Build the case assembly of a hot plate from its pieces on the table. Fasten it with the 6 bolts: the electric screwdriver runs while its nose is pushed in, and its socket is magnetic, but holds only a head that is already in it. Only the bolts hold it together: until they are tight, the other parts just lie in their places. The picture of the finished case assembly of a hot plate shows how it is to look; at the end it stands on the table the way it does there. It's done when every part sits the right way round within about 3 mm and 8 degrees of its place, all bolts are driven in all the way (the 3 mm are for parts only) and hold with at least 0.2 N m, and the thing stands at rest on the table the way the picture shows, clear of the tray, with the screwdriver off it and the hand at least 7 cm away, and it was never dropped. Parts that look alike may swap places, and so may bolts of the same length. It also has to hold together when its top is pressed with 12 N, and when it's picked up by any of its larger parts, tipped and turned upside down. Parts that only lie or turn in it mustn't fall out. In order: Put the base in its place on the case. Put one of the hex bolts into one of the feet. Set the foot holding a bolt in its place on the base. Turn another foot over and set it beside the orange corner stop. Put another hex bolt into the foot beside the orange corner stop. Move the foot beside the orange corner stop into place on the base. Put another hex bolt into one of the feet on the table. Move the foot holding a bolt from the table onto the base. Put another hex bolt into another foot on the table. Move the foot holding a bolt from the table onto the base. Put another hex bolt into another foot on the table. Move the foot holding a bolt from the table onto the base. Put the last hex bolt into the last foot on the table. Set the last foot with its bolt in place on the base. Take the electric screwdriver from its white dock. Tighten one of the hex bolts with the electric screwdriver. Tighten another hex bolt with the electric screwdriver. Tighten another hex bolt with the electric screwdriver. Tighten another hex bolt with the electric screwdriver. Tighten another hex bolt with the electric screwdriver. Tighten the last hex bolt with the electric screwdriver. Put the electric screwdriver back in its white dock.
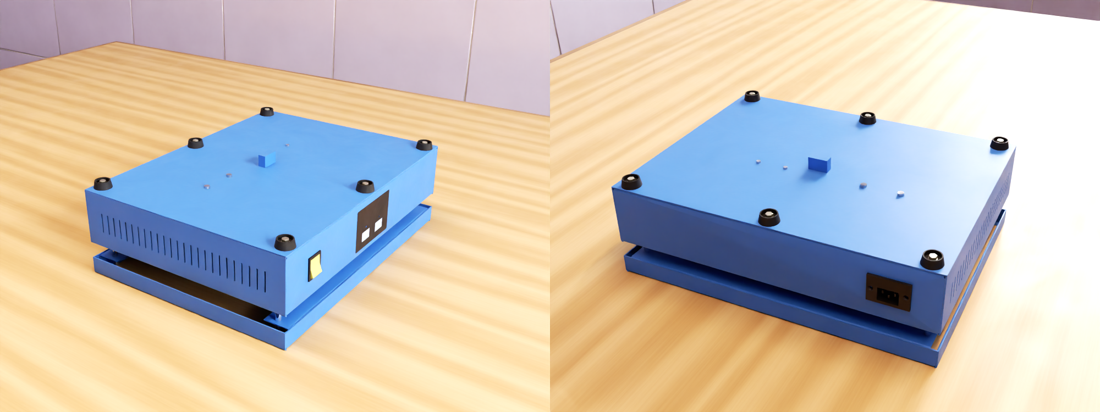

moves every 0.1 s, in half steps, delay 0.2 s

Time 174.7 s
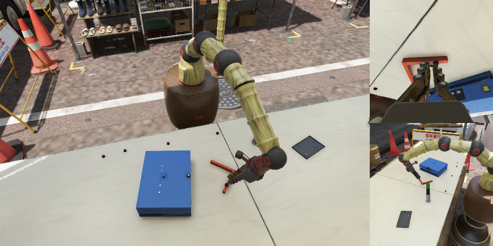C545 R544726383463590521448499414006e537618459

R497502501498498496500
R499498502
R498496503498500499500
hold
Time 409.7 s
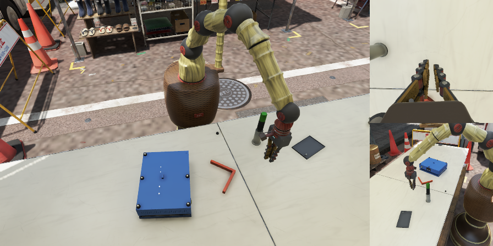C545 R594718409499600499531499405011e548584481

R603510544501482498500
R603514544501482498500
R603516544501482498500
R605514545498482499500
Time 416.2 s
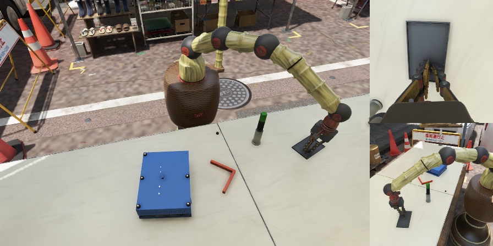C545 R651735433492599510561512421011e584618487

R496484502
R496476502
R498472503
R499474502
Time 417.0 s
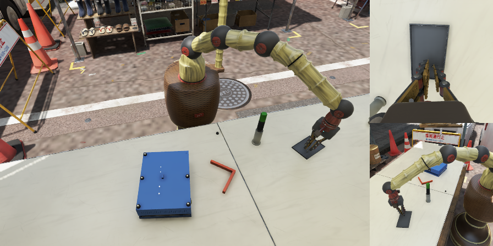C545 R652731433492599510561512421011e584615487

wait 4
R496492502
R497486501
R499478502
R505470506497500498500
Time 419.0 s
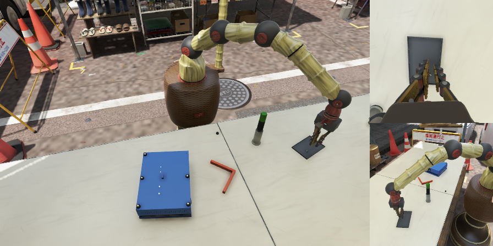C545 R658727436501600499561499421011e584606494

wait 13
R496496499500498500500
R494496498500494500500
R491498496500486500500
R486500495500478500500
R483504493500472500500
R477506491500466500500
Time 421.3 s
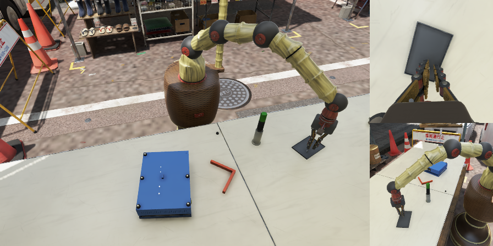C545 R654729433500600499583499444011e582606492

R487514494500474500500
R491522496500484500500
R493524500500492500500
R496520502
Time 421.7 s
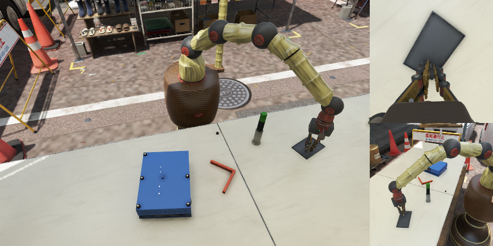C545 R651732431501600499593499463011e580607490

R498512503
hold
hold
hold
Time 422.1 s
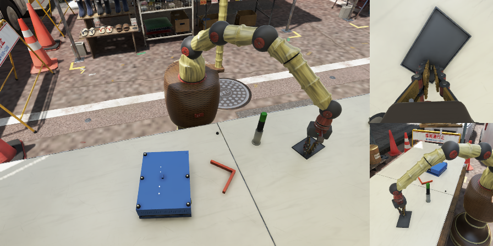C545 R650736431501600499594499465011e581609489

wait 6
R497500501500500500496
hold
hold
hold
hold
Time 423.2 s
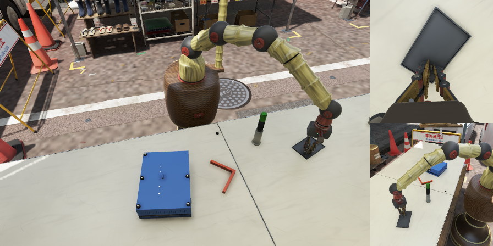C545 R650736431501600499594499465011e581610489

R498498503
hold
R498498503498500499497
hold
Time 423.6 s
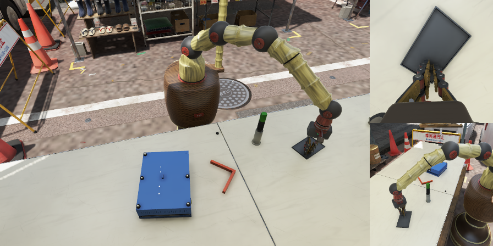C545 R650736431501600499594499465006e581610489

hold
hold
hold
hold
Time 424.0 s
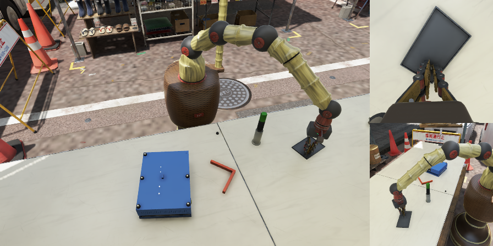C545 R650736431501600499594499465006e581609489

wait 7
R499492502
R496482502
R484468499500506500500
R463458494500516500500
R433462488500528500500
R406478481500538500500
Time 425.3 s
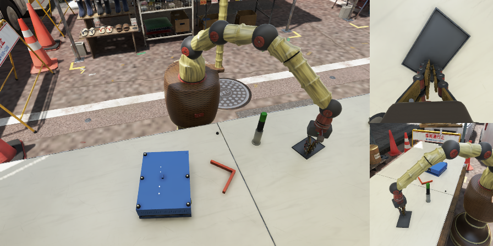C545 R650734431501600499593499464006e580607490

R393488479500544500500
R388490479500548500500
R392488481500548500500
R392490484502548501500
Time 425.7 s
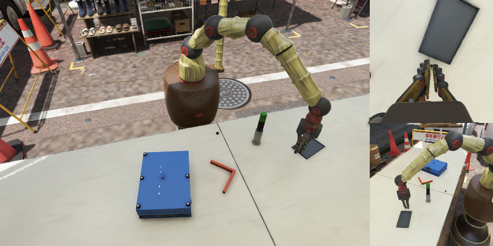C545 R633730428501600498582498443006e571597488

R389492484502546501500
R389490482499546502500
R387488480499546502500
R392488481501548503500
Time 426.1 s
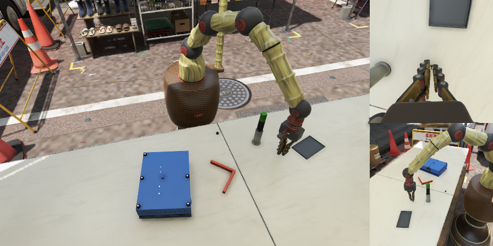C545 R611729424501600499559498419006e559589486

R392490481502548501500
R392490481502548501500
R390490480499548502500
R389490482499548502500
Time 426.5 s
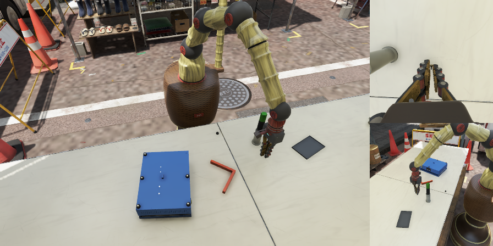C545 R589727420501600498529498404006e548583484

R389492482499546502500
R390492483502546501500
R390492483502546501500
R393492482499544502500
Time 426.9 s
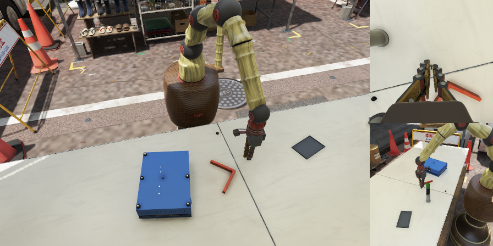C545 R564726416500600498492498400006e533578482

R404496485499540502500
R419500488499536502500
R445506491501526503500
R469510496501516503500
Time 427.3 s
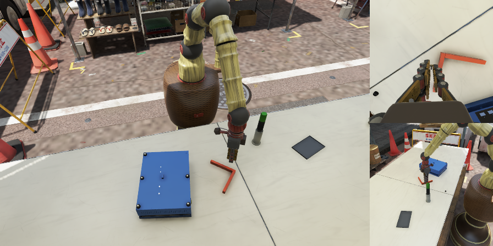C545 R543725412500600499463499407006e523577481

R488508499
R497502501
hold
hold
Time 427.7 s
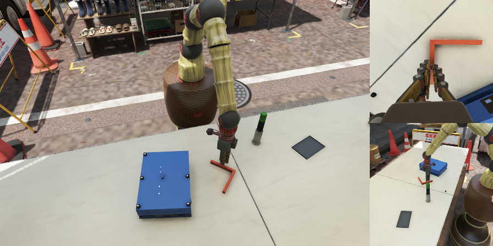C545 R537728411499600499453499411006e522578479

hold
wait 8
R499500502
R501504503
R501512503
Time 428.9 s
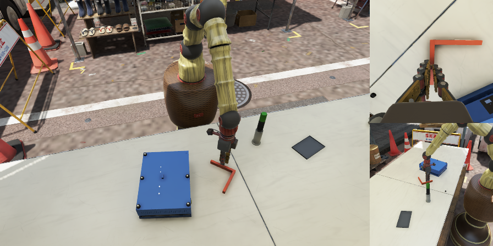C545 R537727411499600499454498411006e522578479

R500516500
R497518501
R497514501
R497508501
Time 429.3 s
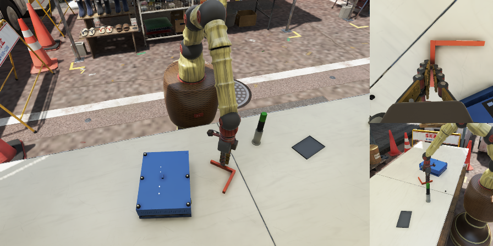C545 R538730411499600499454498411006e522580478

R499502502
hold
hold
hold
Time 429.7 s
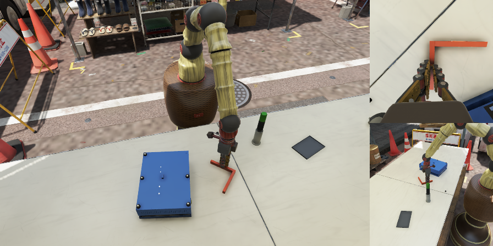C545 R538732411499600499454498411006e523581477

hold
hold
R498498503500500500505
hold
hold
R499498502
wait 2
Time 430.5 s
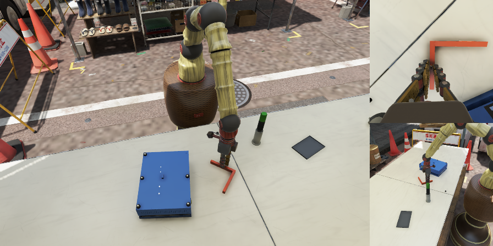C545 R538732411499600499454498411011e523581477

hold
hold
hold
hold
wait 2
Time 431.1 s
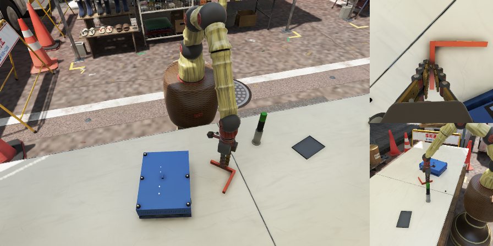C545 R538732411499600499454498411011e523581477

hold
R499496502
R499488502
R499480502502500501500
R500482500506500509500
R501488498511502520500
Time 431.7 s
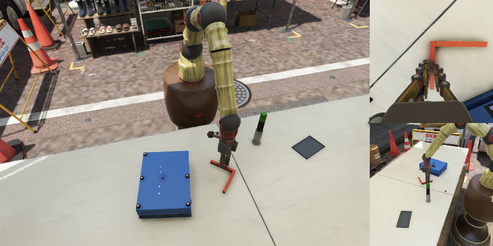C545 R538731411499600499454498411011e523581477

R504496498517502531500
R505496496519502540500
R505498496523502545500
R504496498523502545500
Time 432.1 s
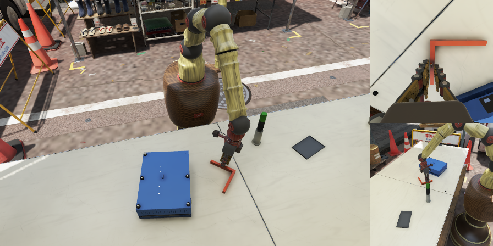C545 R539730411484598508453499412011e527583475

R502498497524502546500
R501498498524502546500
R503500499524504546500
R506502499524502546500
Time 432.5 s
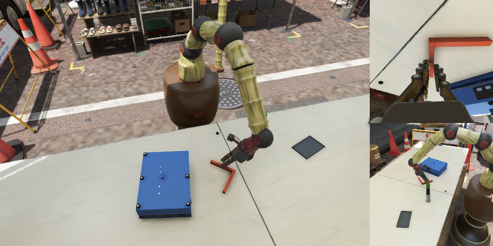C545 R539729410452584526452499412011e542602466

R504502498524502546500
R503502499524502543500
R500502500522502539500
R499502502519502535500
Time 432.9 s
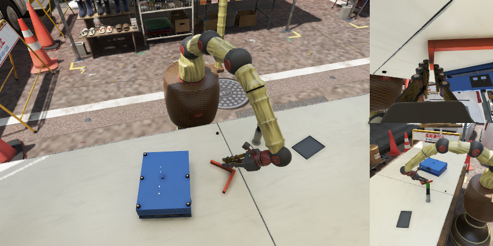C545 R541729409433564538450499413011e549619460

R501502503515500525500
R498504503510500517500
R497506505
R493512507
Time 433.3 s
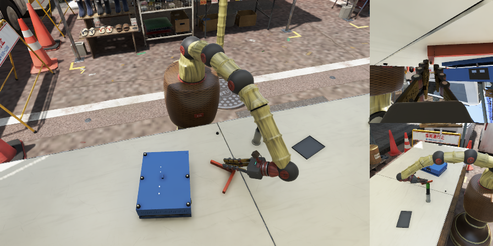C545 R542730409422543546449500414011e555644457

hold
hold
hold
hold
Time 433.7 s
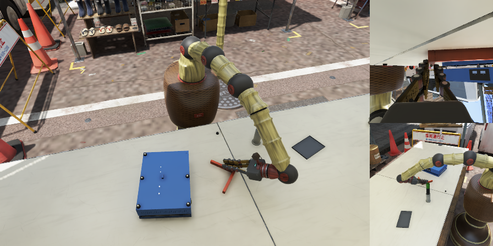C545 R541732409421541546449500414011e555647457

hold
hold
hold
R498498503
hold
R499498502
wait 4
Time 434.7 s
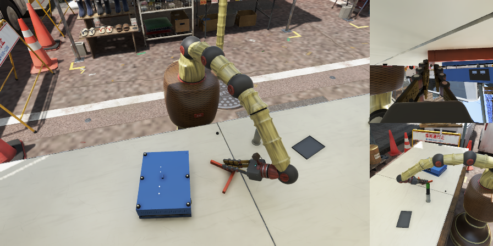C545 R541732409421541546449499414011e555648457

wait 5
R498498503500500500496
hold
hold
hold
hold
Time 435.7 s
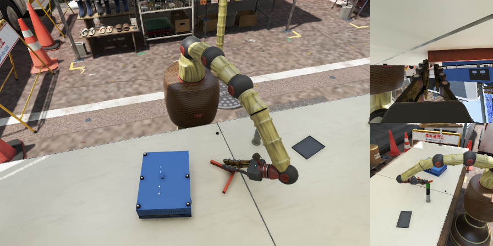C545 R541732409421540546449499414007e555648457

R496498502498500499497
hold
hold
hold
